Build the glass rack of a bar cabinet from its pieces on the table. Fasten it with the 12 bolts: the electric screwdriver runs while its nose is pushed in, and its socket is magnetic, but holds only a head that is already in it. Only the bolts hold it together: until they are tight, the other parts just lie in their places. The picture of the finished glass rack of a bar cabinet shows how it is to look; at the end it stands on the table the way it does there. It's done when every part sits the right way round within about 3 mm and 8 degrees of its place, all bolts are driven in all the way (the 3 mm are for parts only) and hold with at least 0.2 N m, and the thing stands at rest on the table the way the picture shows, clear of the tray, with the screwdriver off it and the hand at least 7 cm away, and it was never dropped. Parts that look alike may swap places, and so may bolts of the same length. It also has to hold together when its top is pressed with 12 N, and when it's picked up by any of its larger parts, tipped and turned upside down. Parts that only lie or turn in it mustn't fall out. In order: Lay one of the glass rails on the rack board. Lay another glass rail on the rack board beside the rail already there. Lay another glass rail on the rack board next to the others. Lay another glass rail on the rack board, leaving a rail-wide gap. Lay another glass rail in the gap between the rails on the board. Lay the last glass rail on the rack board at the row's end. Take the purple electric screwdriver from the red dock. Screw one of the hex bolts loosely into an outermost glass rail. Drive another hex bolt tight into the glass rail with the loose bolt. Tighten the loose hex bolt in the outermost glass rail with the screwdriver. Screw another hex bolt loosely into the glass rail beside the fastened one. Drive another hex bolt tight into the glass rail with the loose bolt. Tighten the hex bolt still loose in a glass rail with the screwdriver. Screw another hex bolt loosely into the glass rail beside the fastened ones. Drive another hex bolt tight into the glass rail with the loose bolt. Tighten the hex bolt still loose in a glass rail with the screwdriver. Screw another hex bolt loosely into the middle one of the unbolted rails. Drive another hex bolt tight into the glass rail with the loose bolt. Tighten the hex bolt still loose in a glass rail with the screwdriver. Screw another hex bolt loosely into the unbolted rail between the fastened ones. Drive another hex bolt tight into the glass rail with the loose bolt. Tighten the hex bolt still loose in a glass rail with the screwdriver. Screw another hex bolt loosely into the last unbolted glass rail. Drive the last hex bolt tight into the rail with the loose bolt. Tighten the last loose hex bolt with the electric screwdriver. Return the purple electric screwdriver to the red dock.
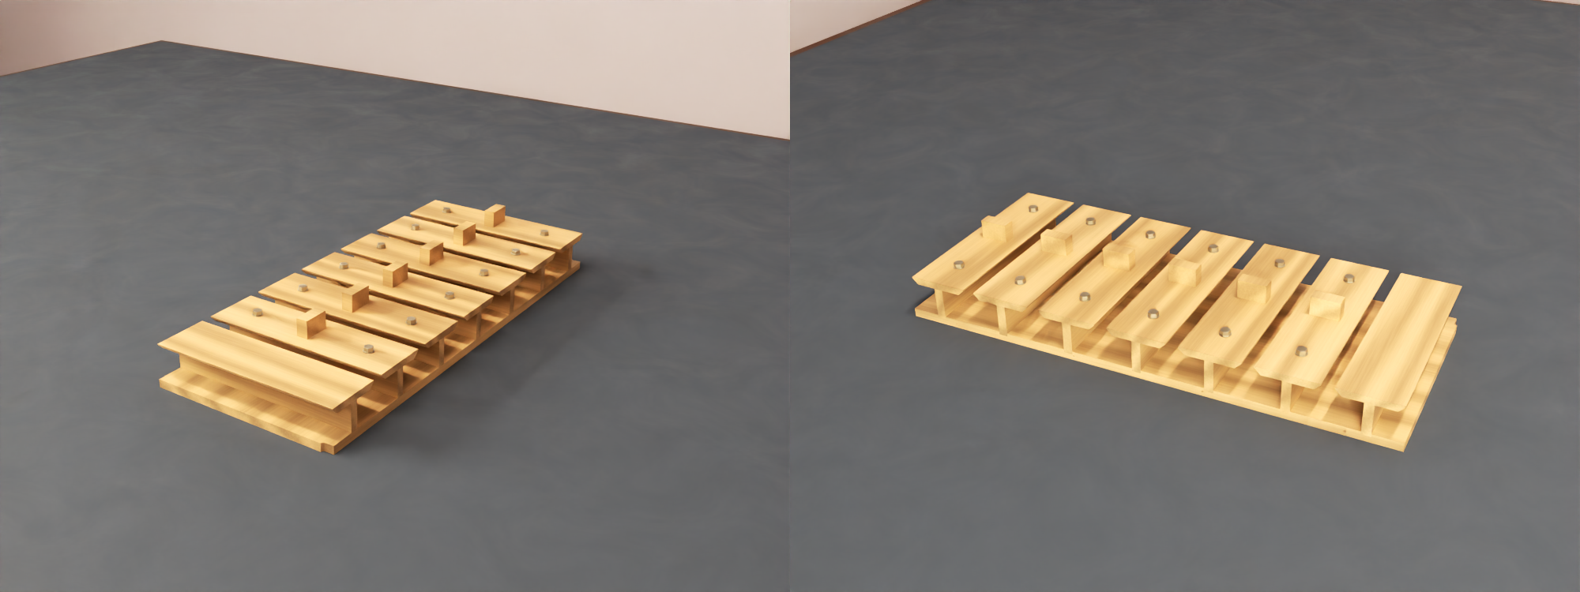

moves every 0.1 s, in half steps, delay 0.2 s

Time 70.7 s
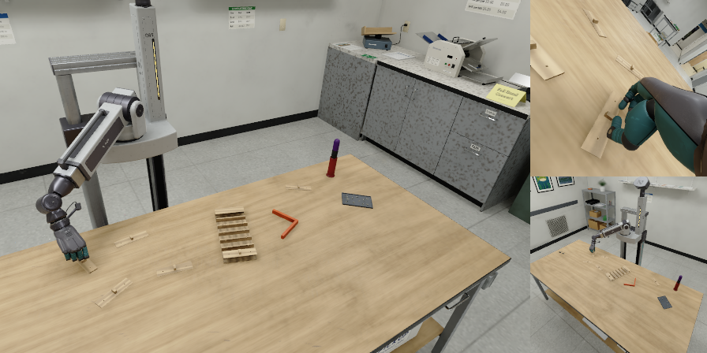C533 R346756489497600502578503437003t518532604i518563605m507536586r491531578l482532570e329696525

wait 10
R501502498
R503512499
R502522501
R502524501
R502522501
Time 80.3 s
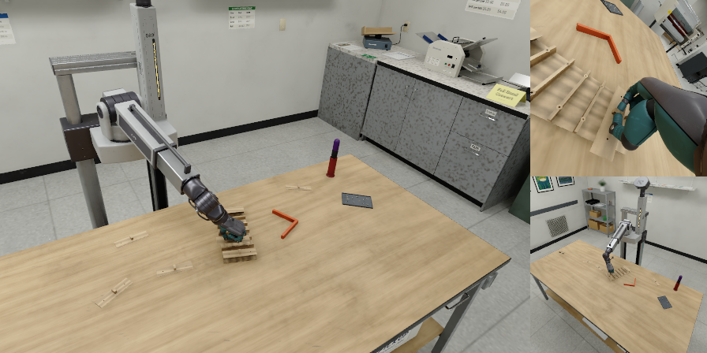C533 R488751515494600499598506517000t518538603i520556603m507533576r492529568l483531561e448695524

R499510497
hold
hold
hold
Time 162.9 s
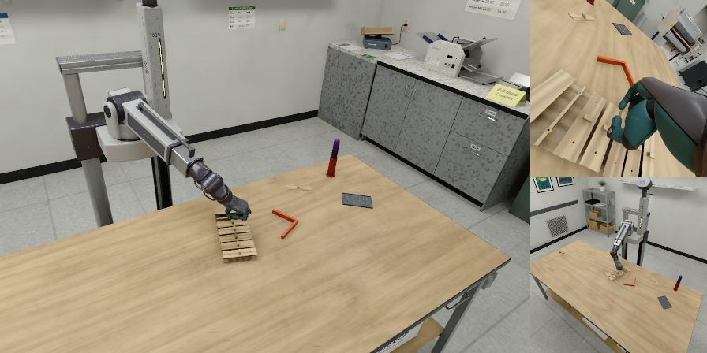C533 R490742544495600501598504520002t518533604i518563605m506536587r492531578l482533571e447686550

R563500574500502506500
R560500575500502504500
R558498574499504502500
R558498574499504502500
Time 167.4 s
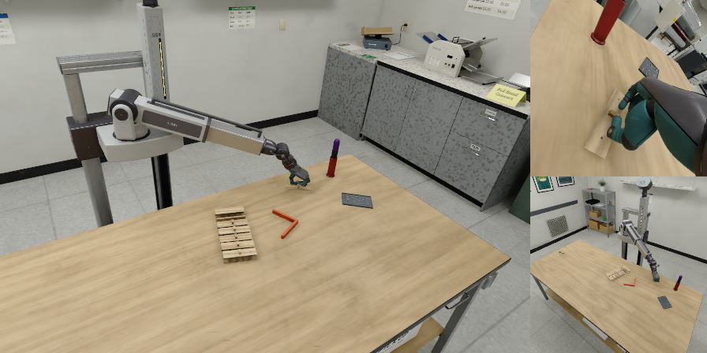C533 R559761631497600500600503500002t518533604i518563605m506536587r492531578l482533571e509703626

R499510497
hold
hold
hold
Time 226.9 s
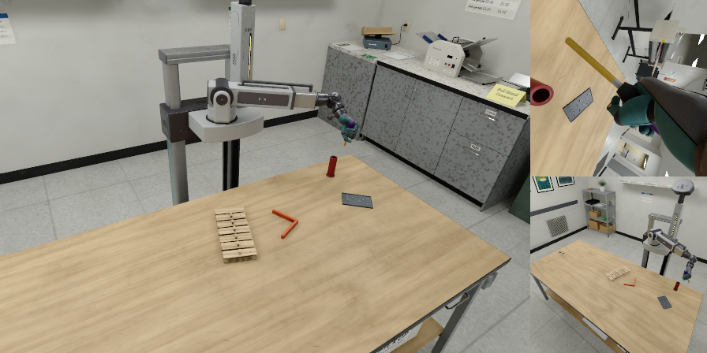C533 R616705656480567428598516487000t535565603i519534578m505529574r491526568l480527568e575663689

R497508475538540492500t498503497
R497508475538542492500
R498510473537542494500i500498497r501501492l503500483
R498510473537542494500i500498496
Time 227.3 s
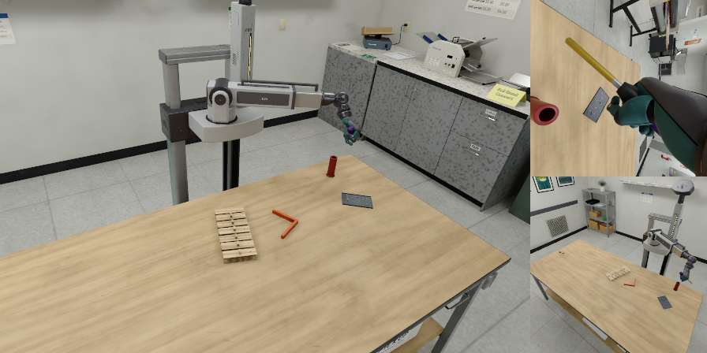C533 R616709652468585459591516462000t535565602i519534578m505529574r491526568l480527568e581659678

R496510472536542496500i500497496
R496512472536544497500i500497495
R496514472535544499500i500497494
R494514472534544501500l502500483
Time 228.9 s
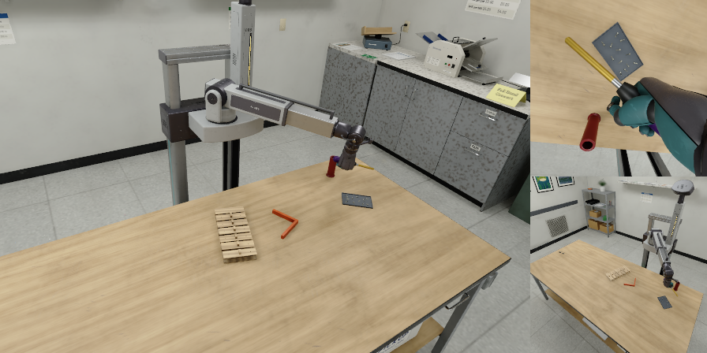C533 R612728636495553585495585447000t535565602i519531575m505529574r491526568l480527568e589677616

R493566486521520513500t499502499
R496560490512512507500t499501500
R498548495
R499530497t499501500i500498489
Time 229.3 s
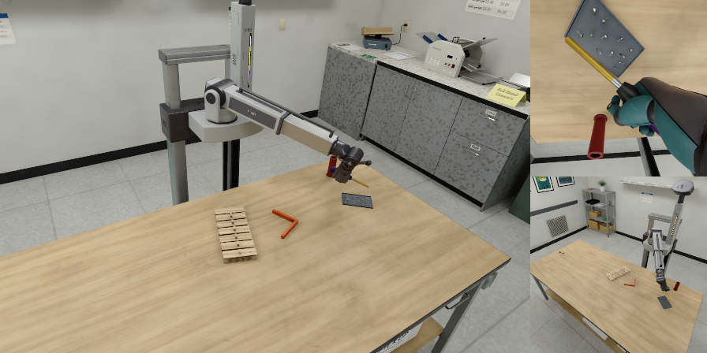C533 R611741633508534594477592468000t535565602i519531575m505529574r492526568l480527568e588694607

R499510497l502500484
hold
hold
Ri500498488
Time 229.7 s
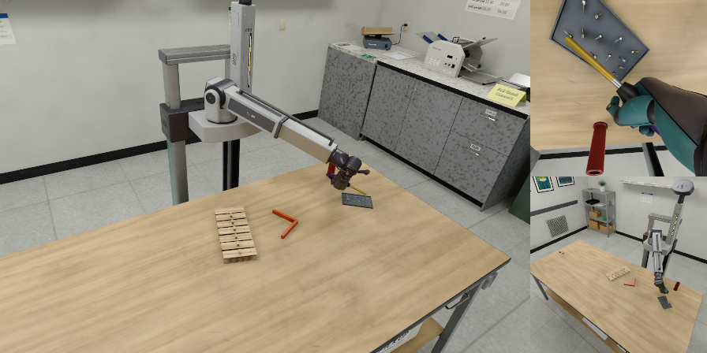C533 R611747633509534594477592469000t536564603i519531574m505529574r492526568l480527568e588697607

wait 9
Ri501499488
Rr501501493l503501484
hold
hold
hold
Rl502500484
Rr499500493
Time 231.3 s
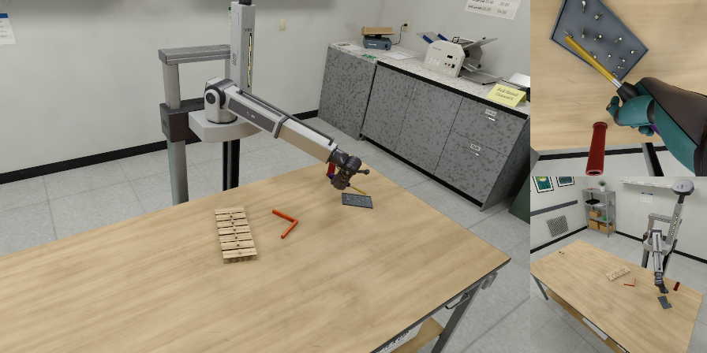C533 R611746633508534594477592469000t536564603i519531574m505529574r492526568l480527568e588697607

hold
Ri500499488
hold
hold
Rl502500484
hold
Rr500501494
hold
hold
Ri501499488
hold
Rr500500494
hold
hold
hold
hold
hold
hold
hold
Rl502501485
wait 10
Rl502500484
Rr499500494
hold
hold
hold
hold
hold
Rr500501494
hold
hold
hold
hold
Rr500500494
hold
hold
Ri500498488
hold
hold
hold
Rr501500494
hold
hold
Ri501498488
Rr500500494
hold
hold
hold
Rr499500494
hold
hold
hold
hold
hold
Rl502500483
hold
hold
hold
hold
hold
hold
hold
Rr500501494
hold
R498502499i500499488
R498508499503502499500
R497512501505504498500
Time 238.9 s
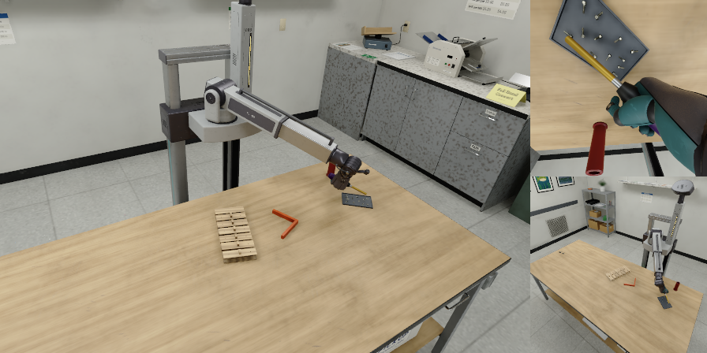C533 R611747633508534594477592469000t536564603i519531573m505529574r492526568l480527568e588697607

R499518502507504499500
R499520502
R503516499
R503512499500500500500
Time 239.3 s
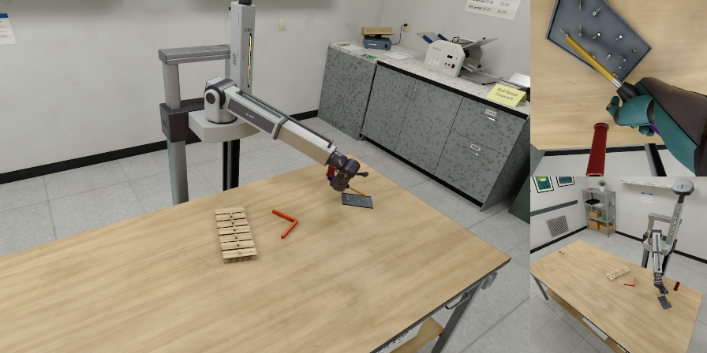C533 R611750634511529595477594474000t536564603i519532573m505529574r492526568l480527568e587702606

R503510499i501499488
R503506497
R505502498r501500494
R505500498
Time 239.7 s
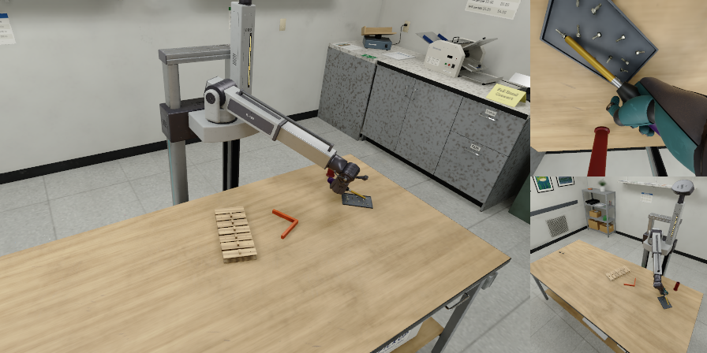C533 R612753634511529595477594474000t536564603i519531573m505529574r492526568l480527568e588705605

R508500497t498502499
R510500498
R510500498t498502498r500500495
R508498497l503500483
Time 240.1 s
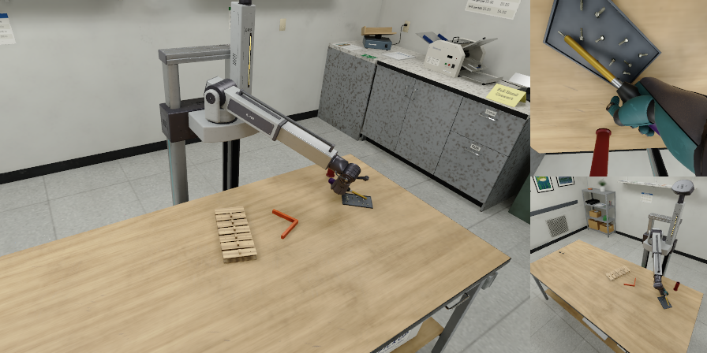C533 R614753634511529595477594474000t536564603i519531573m505529574r492526568l480527568e590705605

Rt497503498r499500495
Ri501498489
Rl502500483
hold
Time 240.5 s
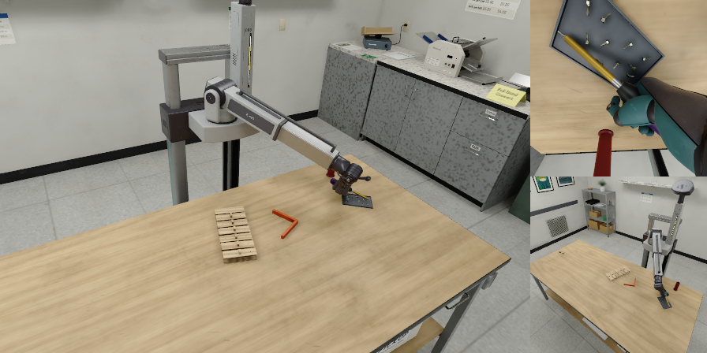C533 R615753633511529595477594474000t535564602i519531573m505529574r492526568l481528568e591705605

Rt498503499
hold
Rt497504499
hold
hold
Rl502500483
hold
hold
Rt498505497
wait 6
Rt497505497
hold
hold
hold
Rt498505497
hold
hold
hold
hold
hold
Rt498505496r500500495
hold
hold
Ri502498490
Rt497504498
hold
hold
Rt498503499
hold
hold
hold
hold
Rt498504498
hold
hold
Rt499504498
hold
Ri501499490
R501500498
R503500497
hold
R503498499r501500495
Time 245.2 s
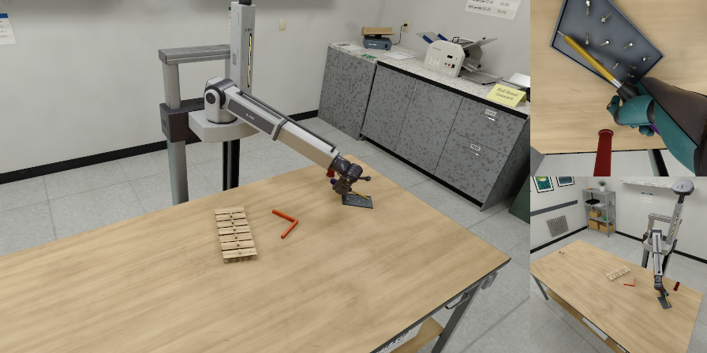C533 R615753633511529595477594474000t536565602i519531573m505529574r492526568l480527568e591705605

hold
R501498498
Rt498504497
Rr500500494
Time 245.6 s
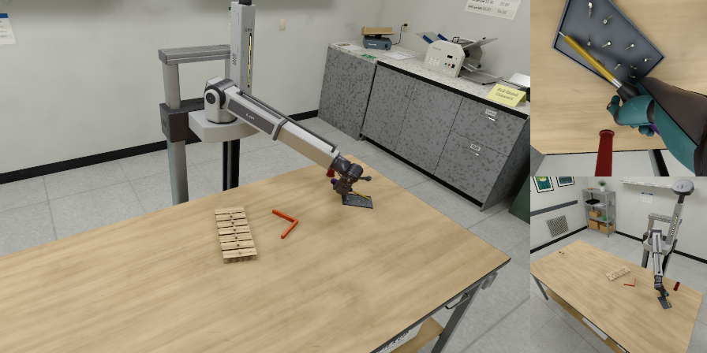C533 R616753633511529595477594474000t536565602i519531573m505529574r492526568l480527568e592705605

Ri500498490
Rr499500495
hold
hold
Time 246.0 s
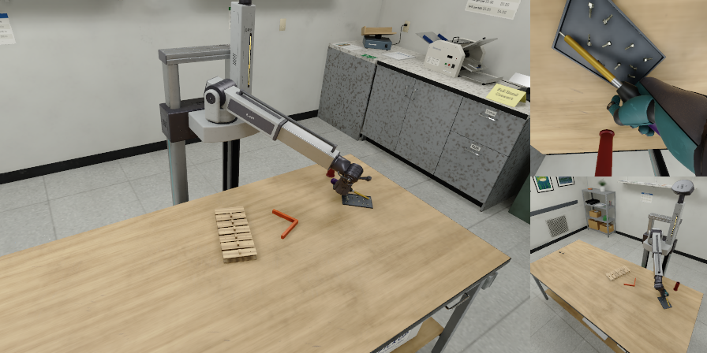C533 R616753633511529595477594474000t535566601i519531573m505529574r492526568l480527568e592705605

hold
Rt499503499
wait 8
Ri501498491
hold
hold
hold
hold
hold
Rt498503497
hold
hold
hold
Rt499503499
hold
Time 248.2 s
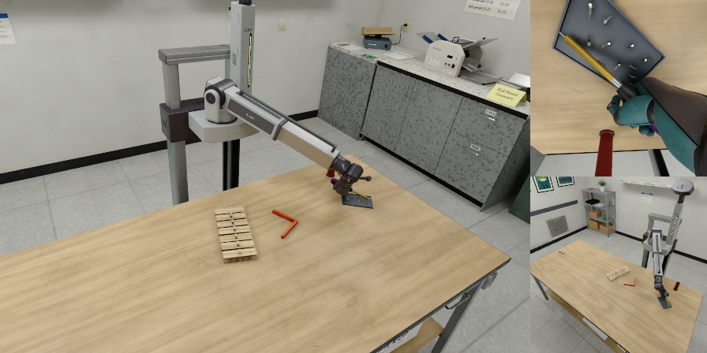C533 R616753633511529595477594474000t536565601i519531573m505529574r492526568l480527568e592705605

hold
Rt499503499
hold
hold
hold
Ri501499491
hold
hold
hold
Rr500501495
hold
hold
Rt498504498
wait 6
Rr500500494
hold
hold
hold
hold
hold
R499496497i500498492
R496490498
R494480498
R493464497
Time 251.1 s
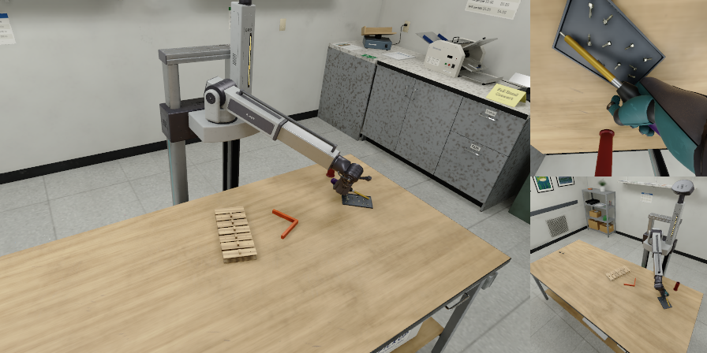C533 R616753633511529595477594474000t536566601i519531573m505529574r492526568l480527568e592704605

R484448491503506503500
R467434480505518504500
R447438467508528506500
R430456456511538509500
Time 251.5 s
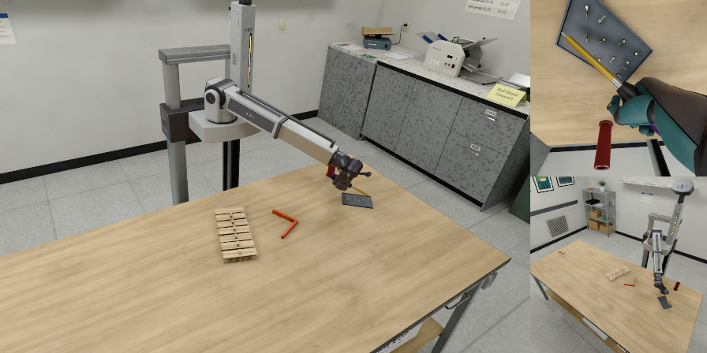C533 R612742631517528595474594477000t536566601i519531573m505529574r492526568l480527568e586695603

R418474447515544511500r499500495
R414480445517546511500
R414482445517546511500
R414484445517546511500
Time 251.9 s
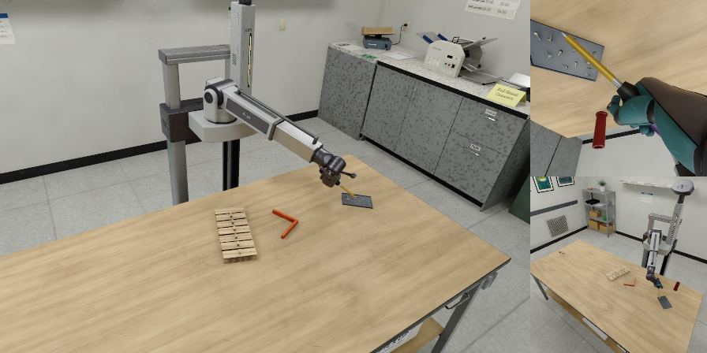C533 R596735620545520587463593498000t536566601i519531573m505529574r491526568l480527568e562692594

R416482448520546510500
R417482448520546510500i501499492
R415482450520546510500r500500495
R415482450522548509500t498503499
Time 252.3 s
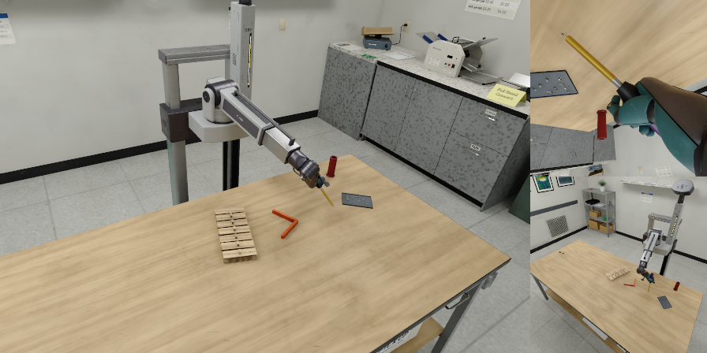C533 R579731608572514568460588526000t536566601i519531573m505529574r491526568l480527568e536691587

R417482450523546507500
R417482448523546507500i501498492
R417482448526546506500
R419482449526544504500t498503498
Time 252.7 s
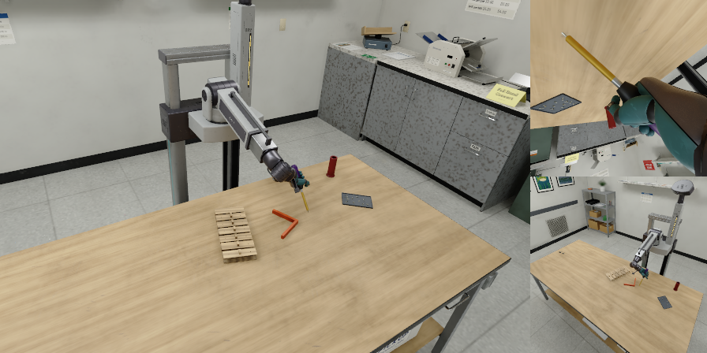C533 R561726596592509539469578554000t536565602i519532573m505529574r491526568l480527568e510691585

R421482450526544504500t498501499
R420482452524544504500t499500500r501500495
R421480450525544502500
R422482448529542499500
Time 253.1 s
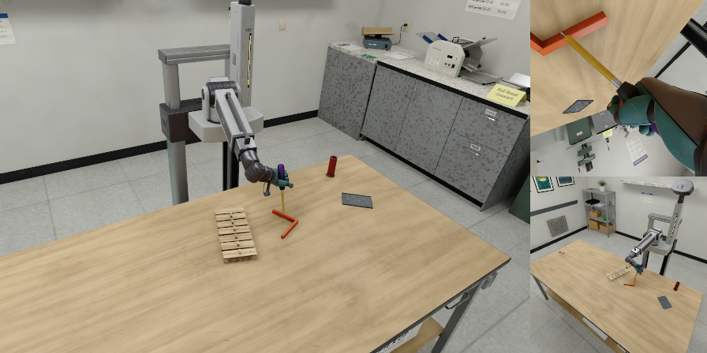C533 R543722584599507507490564576000t536565602i519531573m505529574r492526568l480527568e488691584

R424482449527542498500
R426482450527540498500
R426482450528540494500r499500495
R425482447527538492500
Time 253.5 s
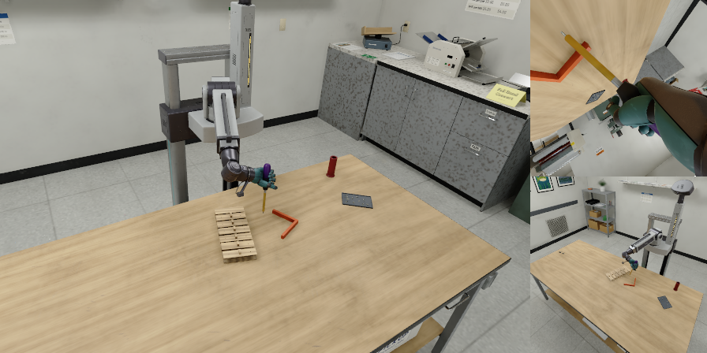C533 R525718572597508477517547587000t536564602i519531573m505529574r492526568l480527568e469691584

R425482447525536491500i501499492
R426482448525536491500
R439492455523530492500r500501495
R457510467516520494500
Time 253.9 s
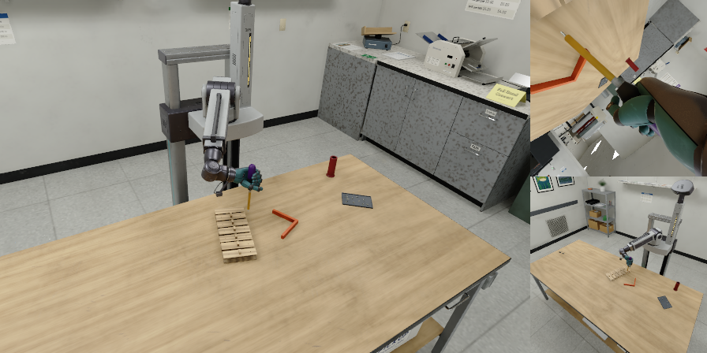C533 R508714559588509452544526586000t536564602i519531573m505529574r492525568l480527568e453691584

R476522479508512497500
R490522492
R499516497
hold
